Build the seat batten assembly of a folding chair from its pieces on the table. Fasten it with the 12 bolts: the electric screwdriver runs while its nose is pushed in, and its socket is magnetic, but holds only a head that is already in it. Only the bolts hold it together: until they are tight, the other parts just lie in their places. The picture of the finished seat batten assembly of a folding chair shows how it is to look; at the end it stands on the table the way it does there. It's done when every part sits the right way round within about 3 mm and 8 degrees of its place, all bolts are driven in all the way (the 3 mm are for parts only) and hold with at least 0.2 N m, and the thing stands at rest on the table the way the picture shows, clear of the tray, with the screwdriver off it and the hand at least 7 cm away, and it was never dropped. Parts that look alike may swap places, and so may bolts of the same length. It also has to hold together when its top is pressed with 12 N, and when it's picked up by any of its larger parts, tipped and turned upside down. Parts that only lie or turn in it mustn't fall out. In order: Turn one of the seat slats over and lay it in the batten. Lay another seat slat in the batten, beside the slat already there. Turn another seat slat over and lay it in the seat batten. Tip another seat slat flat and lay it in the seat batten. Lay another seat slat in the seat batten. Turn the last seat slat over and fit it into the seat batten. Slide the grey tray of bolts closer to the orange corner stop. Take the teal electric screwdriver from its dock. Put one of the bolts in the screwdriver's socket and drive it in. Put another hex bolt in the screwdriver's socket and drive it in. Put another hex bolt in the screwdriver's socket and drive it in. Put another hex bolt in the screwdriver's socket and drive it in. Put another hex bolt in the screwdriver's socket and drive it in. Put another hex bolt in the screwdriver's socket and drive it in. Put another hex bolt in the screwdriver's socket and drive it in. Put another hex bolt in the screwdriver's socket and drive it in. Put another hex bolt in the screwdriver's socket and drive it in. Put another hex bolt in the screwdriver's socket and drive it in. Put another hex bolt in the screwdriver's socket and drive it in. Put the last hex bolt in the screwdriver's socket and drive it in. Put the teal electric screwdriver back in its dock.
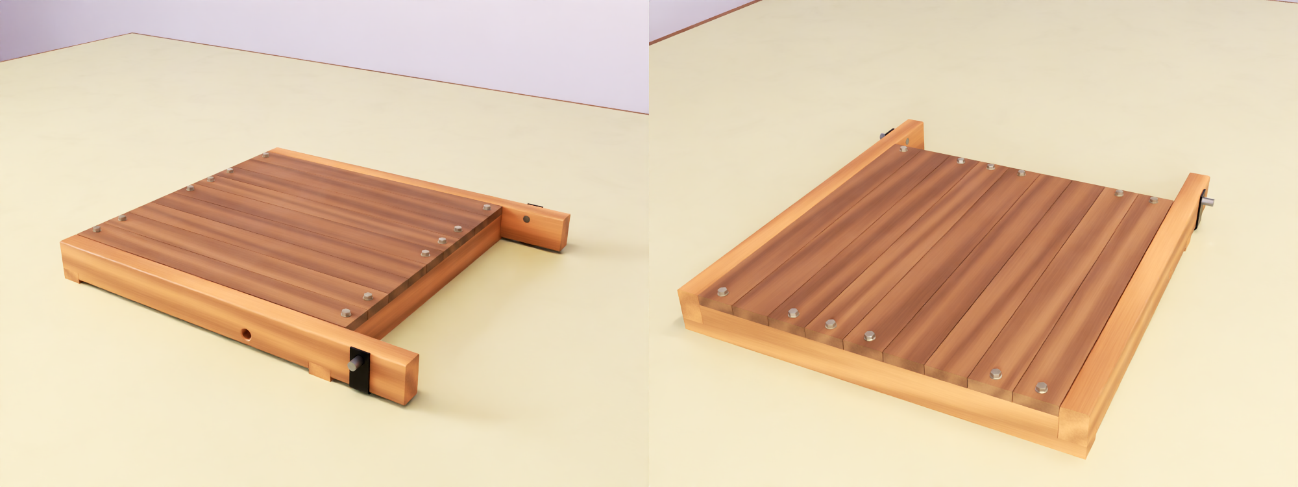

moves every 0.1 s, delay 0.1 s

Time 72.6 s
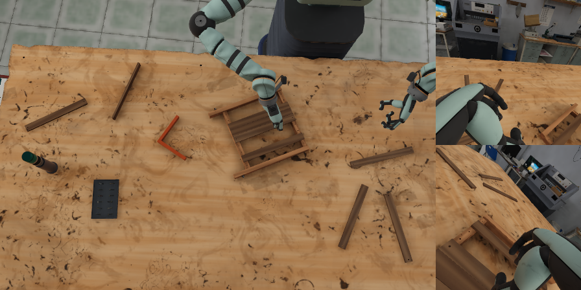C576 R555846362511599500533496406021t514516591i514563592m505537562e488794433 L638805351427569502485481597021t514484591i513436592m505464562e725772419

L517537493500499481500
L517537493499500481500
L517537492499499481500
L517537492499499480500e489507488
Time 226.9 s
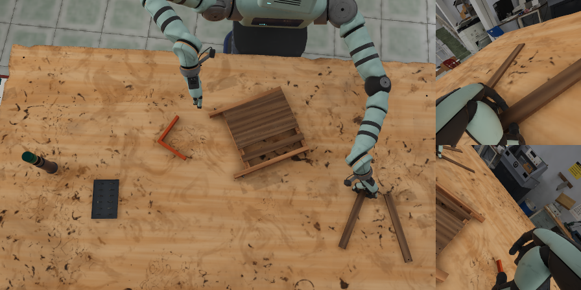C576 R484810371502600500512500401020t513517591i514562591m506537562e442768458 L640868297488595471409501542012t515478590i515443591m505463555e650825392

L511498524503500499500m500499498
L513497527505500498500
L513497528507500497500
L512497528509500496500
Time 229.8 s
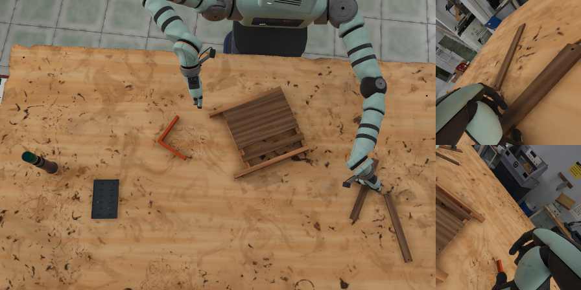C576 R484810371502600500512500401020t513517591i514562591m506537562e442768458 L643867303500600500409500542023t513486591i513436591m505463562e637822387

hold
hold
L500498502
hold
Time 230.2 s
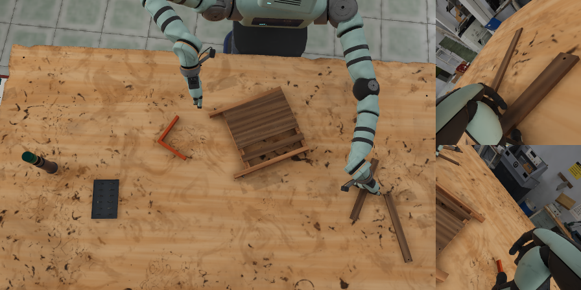C576 R484810371502600500512500401020t513517591i514562591m506537562e442768458 L642867301501600499409501542023t513486591i513436591m505463562e635821386

hold
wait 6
L501499503
L502500503
L502502503
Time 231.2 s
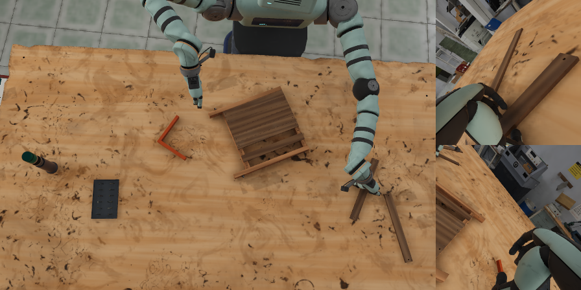C576 R484810371502600500512500401020t513517591i514562591m506537562e442768458 L642868301501600499409501542023t513486591i513436591m505463562e635821386

L501503503
Lt500499500
L501503502
hold
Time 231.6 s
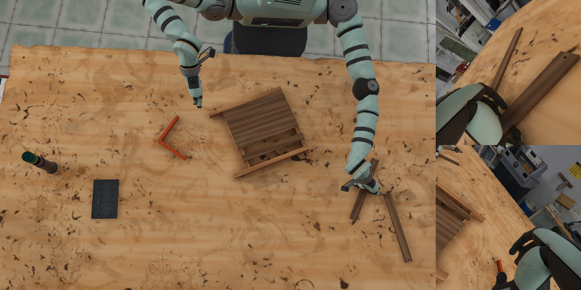C576 R484810371502600500512500401020t513517591i514562591m506537562e442768458 L642868301501600499409501542023t513485590i513436591m505463562e635822386

Lt500499500i500501501
Lt501496500i501504501
hold
Li500504501
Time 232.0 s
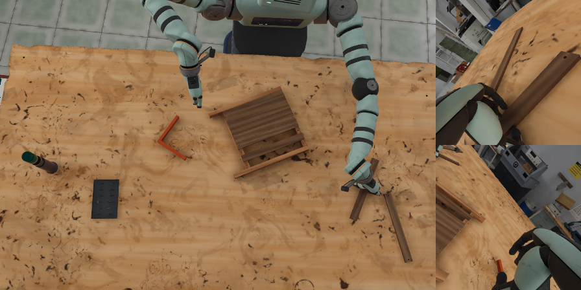C576 R484810371502600500512500401020t513517591i514562591m506537562e442768457 L643868301501600498409501542021t514484590i514437591m505463562e635822386

Lt500498501i500504501
Lt500497501i500504501
Li500504501
Lt501497500i501504500
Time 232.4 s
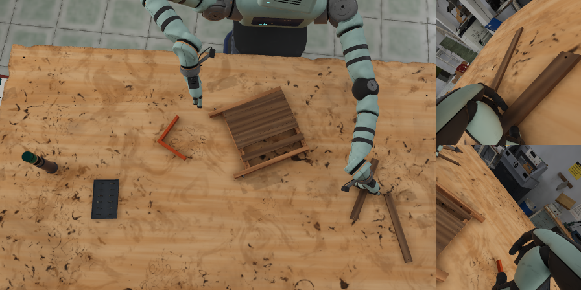C576 R484810371502600500512500401020t513517591i514562591m506537562e442768457 L642868301501600498409501542015t514481590i514442591m505463562e635822386

Lt501497500i501505500
Lt500501500i500501500
Lt500496499i500504499m500500499
Lt501491497i501508497m500500497
Lt501489497i501509496
Lt501489497i502511496m500500497
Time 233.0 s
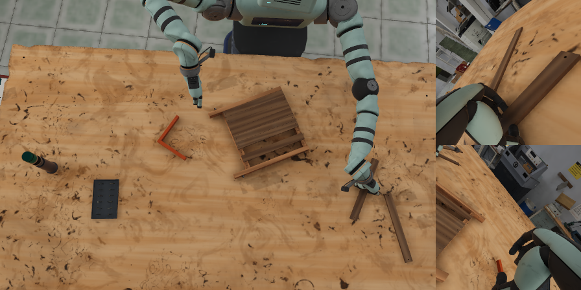C576 R484810371502600500512500401020t513517591i514562591m506537562e442768457 L642868301501600498409501542013t514479590i514444591m505463560e635822386

Lm500500497
hold
Lm500500497
hold
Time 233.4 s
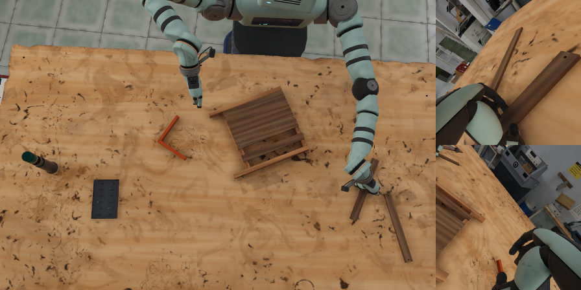C576 R484810371502600500512500401020t513517591i514562591m506537562e442768458 L642868301501600499409501542013t514479590i515444591m505463556e635822386

Lm500500498
Lm500500498
Lm500500498
Lm500499498
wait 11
R497498502 L501501502
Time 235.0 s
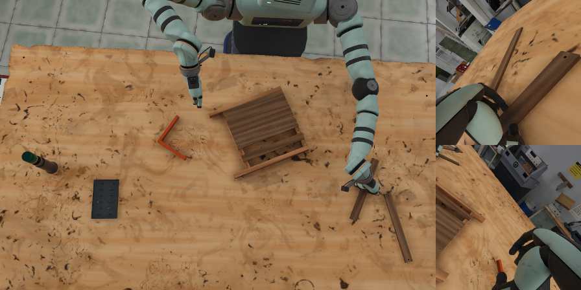C576 R484810371502600500512500401020t513517591i514562591m506537562e442768457 L642868301501600499409501542013t514479590i515443591m505462553e635822386

R490498504501502500500 L501500502
R479496509500505501500 L501495502
R466493514500507501500 L501488502
R462493517501507500500e464567490 L499480504
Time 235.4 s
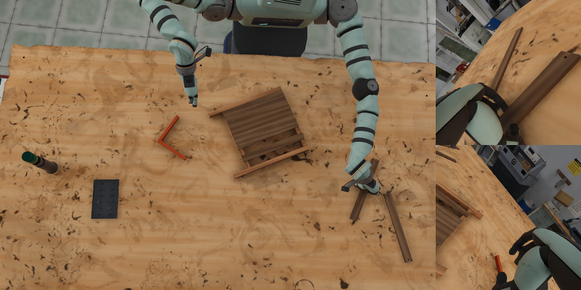C576 R477809374502600500507500400020t513517591i514562591m506537562e435777460 L643867300501600499409501542013t514479591i515444591m505462553e635821386

R466496515501506500500e469579474 L495475506500501500500e504489500
R468499512500506501500 L493474507500502500500
R475498511501506502500 L489470511500504501500
R484497510501504502500 L481468516500506502500
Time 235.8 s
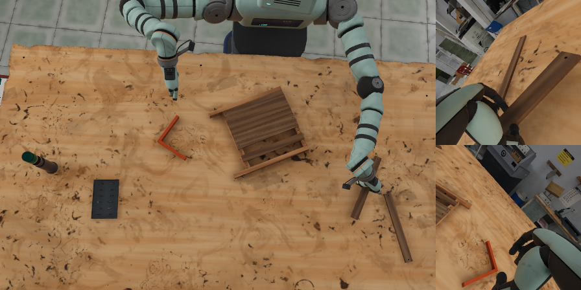C576 R462808378503600499498499400020t513517591i514562591m506537562e426804453 L640857302501600499411501545013t514479591i515444591m505462553e641816387

R492497507 L472471519500508502500
L464479522501509501500
L460487524501509501500
L456493526501510502500
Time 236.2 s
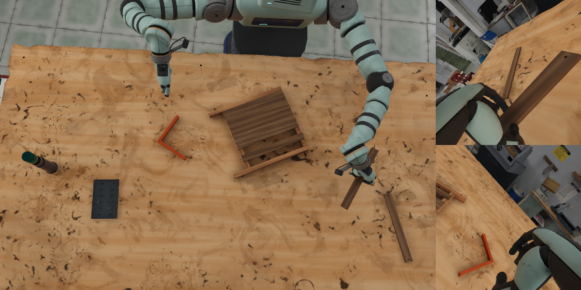C576 R459808380502600500496500400020t513517591i514562591m506537562e425805454 L626846311499600498417500555013t514479591i515444591m505462553e646814389

L455496527501510502500
L455498527501510502500
L455498527501510502500
L455497527502510502500
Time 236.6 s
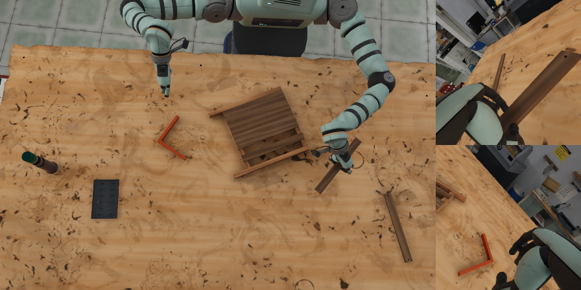C576 R459808380502600500496500400020t513517591i514562591m506537562e425805454 L606845322497600498426499568012t514478590i515444591m505462553e645814389

L455497527502510502500
L454498527501510502500
L454497528501510502500t502490496
L455497528501510502500
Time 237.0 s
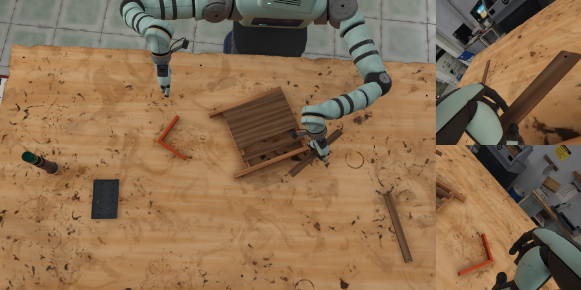C576 R459808380502600500496500400020t513517591i514562591m506537562e425805454 L586844334495600500438497578012t514478590i515444591m505462553e639811386

L456498527501510502500t501490496
L457498527501510503500
L457497526500510502500e475492495
L458496526500509502500
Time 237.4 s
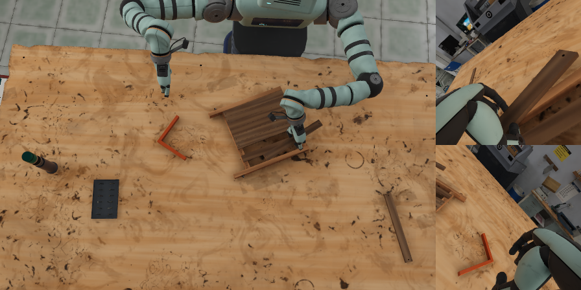C576 R459808380502600500496500400020t513517591i514562591m506537562e425805454 L567844346492600501451495587012t515478590i515444591m505462553e629807384

L464495523501508502500
L471494519501507502500
L479495514500505501500
L487497509500503501500
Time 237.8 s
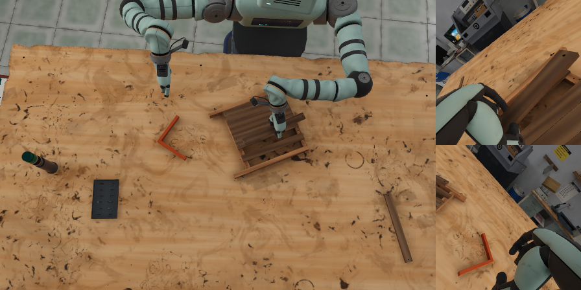C576 R459808380502600500496500400020t513517591i514562591m506537562e425805454 L551842355491600503461494592012t515478590i515444591m505462553e620804383

L495498504500502501500
hold
hold
hold
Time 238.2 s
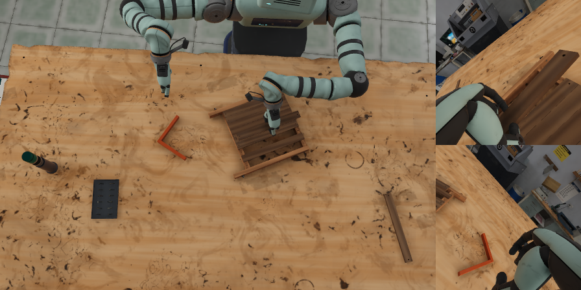C576 R459808380502600500496500400020t513517591i514562591m506537562e425805454 L549842356490599503463494593012t515478590i515444591m505462553e619804383

hold
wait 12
L501500499
L504506494502499501500
L507512488503499501500
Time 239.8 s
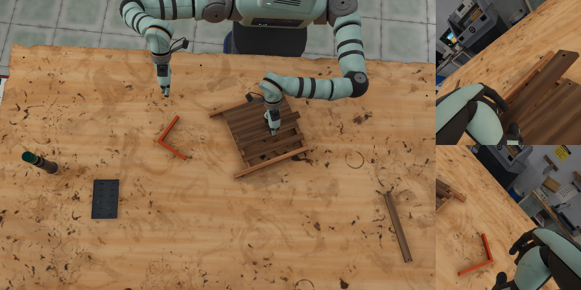C576 R459808380502600500496500400020t513517591i514562591m506537562e425805454 L549843355490599504463492592012t515478590i515444591m505462553e619806383

L509518483504499502500t500490496
L508521482504499502500
L506518488e500524501
L503512495501500501500i502511495
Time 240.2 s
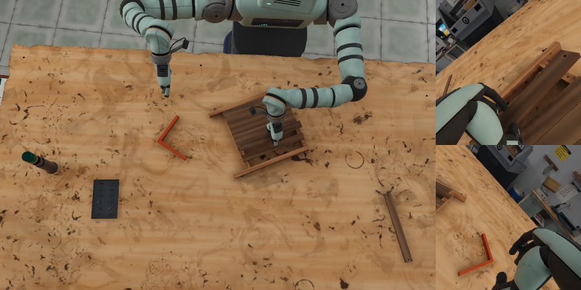C576 R459808380502600500496500400020t513517591i514562591m506537562e425805454 L552852348488599510462487591012t514478590i515444591m505462553e621815383

L501508499
L501506501
L501504501
L501502501
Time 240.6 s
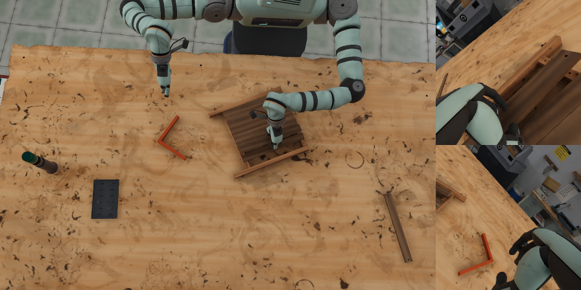C576 R459808380502600500496500400020t513517591i514562591m506537562e425805454 L552856347487599510462486591012t514478590i515444591m505462553e621818383

L501501501500501500500
L501501501500502499500
L501501501500502499500
L501501501500502500500
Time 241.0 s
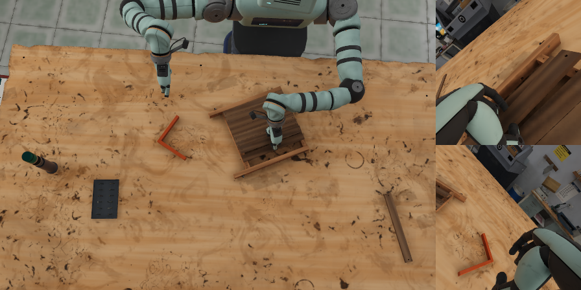C576 R459808380502600500496500400020t513517591i514562591m506537562e425805454 L552857347489599511464486592012t514478590i515444591m505462553e621819384

L501501501500502500500
L501500501500502500500
L501500501499501500500
L501499501498501499500
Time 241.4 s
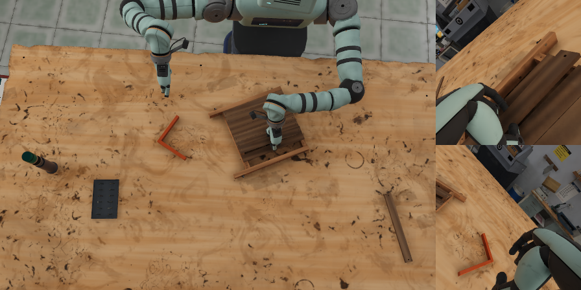C576 R459808380502600500496500400020t513517591i514562591m506537562e425805454 L552858347489599510466486593012t514478590i515444591m505462553e621820384

L501499501496501498500
L501499501494500498500
L501499501494500498500
L500500501494500498500
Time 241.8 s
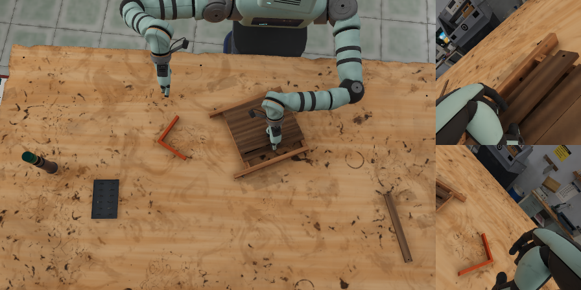C576 R459808380502600500496500400020t513517591i514562591m506537562e425805454 L552859347492600503466494594012t514478590i515444591m505462553e621820384

L500500501495500498500
Lt501494498i501507497
L501499501499500499500t500499500i500501500
Lt500501500i500499500
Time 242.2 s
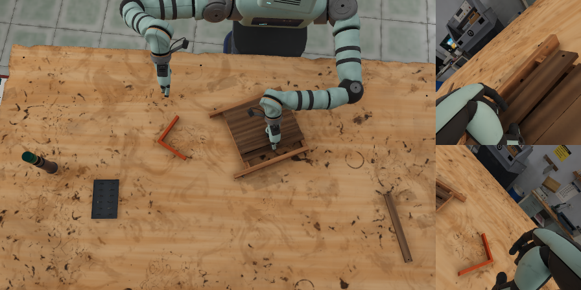C576 R459808380502600500496500400020t513517591i514562591m506537562e425805454 L552859347495600498466500594013t515478591i515443591m505462553e620820384

Lt499502500i500499500
hold
hold
Lt500502499i500498499
hold
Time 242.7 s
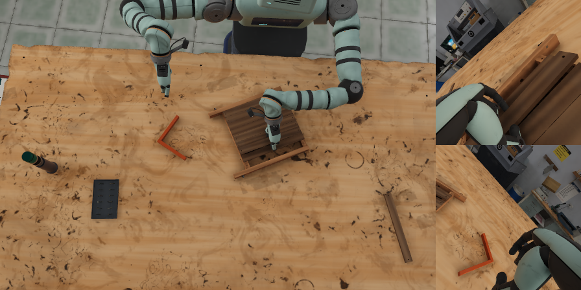C576 R459808380502600500496500400020t513517591i514562591m506537562e425805454 L552859347495600498466500594016t514481590i515442591m505462553e620820384

Lm500500501
Lm500501504
Lt499502501i499498501m500502506
Lm500501506
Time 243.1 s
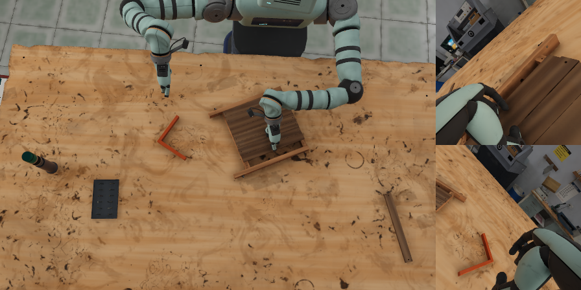C576 R459808380502600500496500400020t513517591i514562591m506537562e425805454 L552859347495600498466500594018t514482590i515440591m505463556e620820384

L501496501m500500505
L500490501m500500504
L496482500
L489472496i500499500
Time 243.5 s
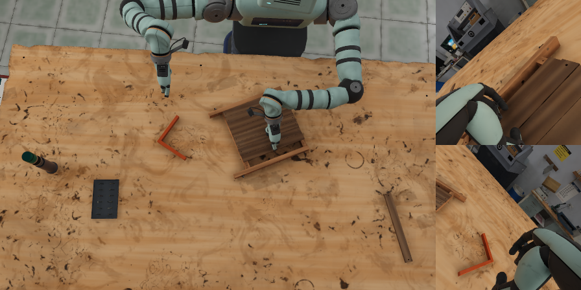C576 R459808380502600500496500400020t513517591i514562591m506537562e425805454 L551855346495600498466500594020t513484591i514438592m505464562e619818383

L484469494
L485475495
L490483497
L496491499
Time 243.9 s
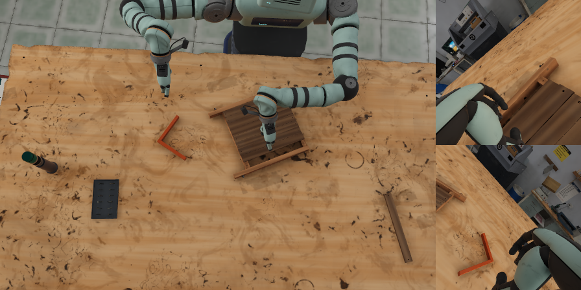C576 R459808380502600500496500400020t513517591i514562591m506537562e425805454 L545845344495600499466500594020t513484591i514438592m505464562e612811383

hold
hold
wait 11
L501499502t500502500i499498500
L502501506501500500500t499508501i499492501
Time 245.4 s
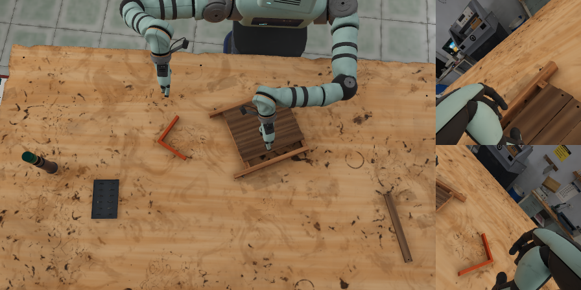C576 R459808380502600500496500400020t513517591i514562591m506537562e425805454 L545845343495600498466500594020t513484591i514437592m505464562e612811383

L504503511503499500500t499513507i499487507
L505505515504499501500t500514511i500484513
L505506517505499501500t500515511i500486511
L505507518505499500500t501514505i500491504e503505500
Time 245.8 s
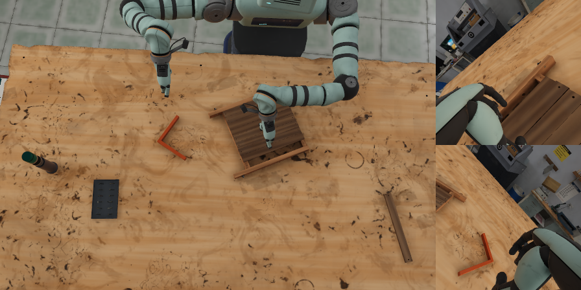C576 R459808380502600500496500400020t513517591i514562591m506537562e425805454 L546847348494600503465495594044t513498600i512420603m505464562e614811383

L505507518505499500500t501509501i501494499
L505508517505498500500t500505500
L504507515504498500500i500496499
L503505510503499500500
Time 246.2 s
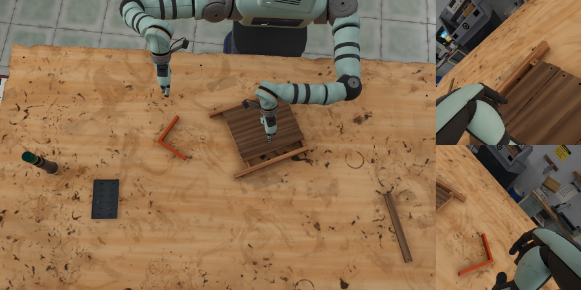C576 R459808380502600500496500400020t513517591i514562591m506537562e425805454 L548851356494599510463489592058t513510603i513415605m505464562e616811383

L502505505
L501505503
L501504502
L501503501
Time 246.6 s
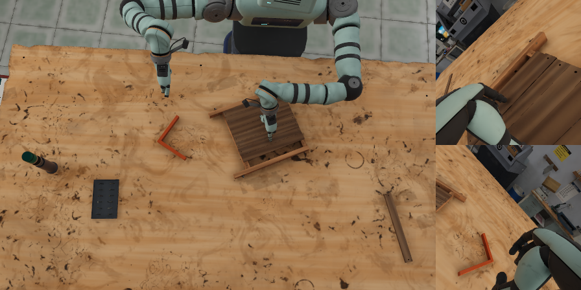C576 R459808380502600500496500400020t513517591i514562591m506537562e425805454 L548854358494599511463487592060t513510603i513412604m505464562e617812383

L501502501
L501501500
R501499501 L501501499
L502501498
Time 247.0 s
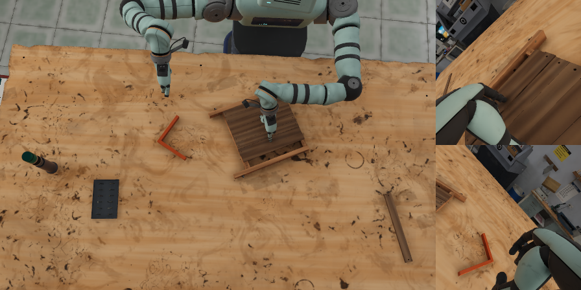C576 R459808380502600500496500400020t513517591i514562591m506537562e425805454 L548855358494599511463488592060t513510603i512411604m505464562e616813383

hold
L503501500i501499500
L504501501i501498499
L504501502
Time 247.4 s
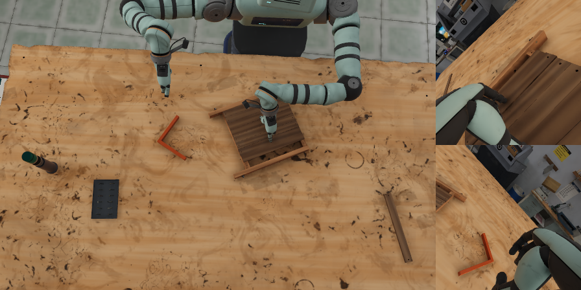C576 R459808380502600500496500400020t513517591i514562591m506537562e425805454 L549855357494599511463488592060t513510603i513412604m505464562e617813383

L503500502
L502494501
L501489498500501500500t500493501i499502500
L496482486496502500500t500490498i499507498
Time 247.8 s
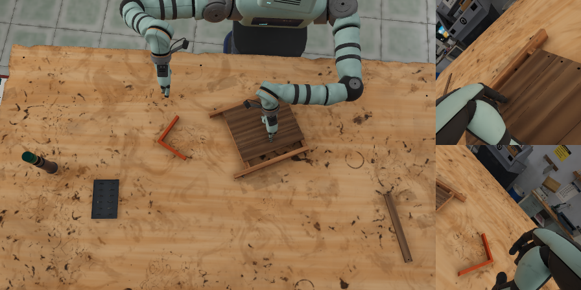C576 R459808380502600500496500400020t513517591i514562591m506537562e425805454 L549854357494599511463488592057t513509604i513415605m505464562e618812383

L491478474492502500500t500487493i500512491e486503500
L490480471491502500500t500487488i500510489
L492484475492502500500t500489489i500509488
L495490487t501489493i501510494
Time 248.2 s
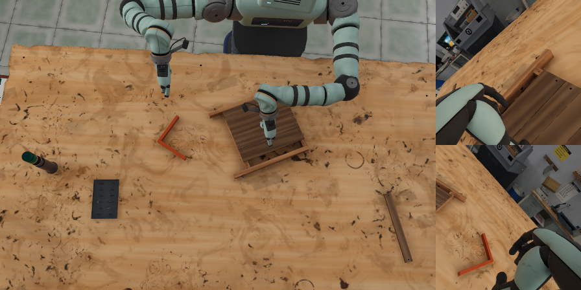C576 R459808380502600500496500400020t513517591i514562591m506537562e425805454 L545846346495600501466497594034t513493595i513428596m505464562e612812383

L499495497t500499499i500501500
Lt500495499i501507498m500500498
Lt500489497i501511496m500500497
Lt501486495i502513494
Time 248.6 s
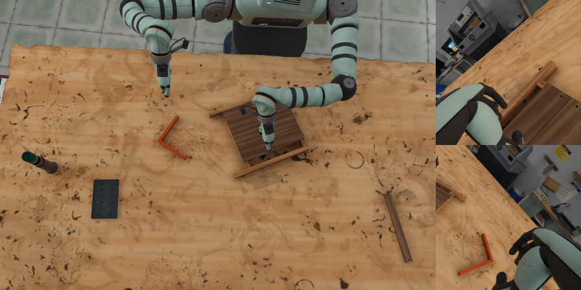C576 R459808380502600500496500400020t513517591i514562591m506537562e425805454 L544845343495600499467499594023t513486591i514436592m505464561e611812383

Lt501489497i501508497m500500497
Lt500506501i499494502m500500503
hold
hold
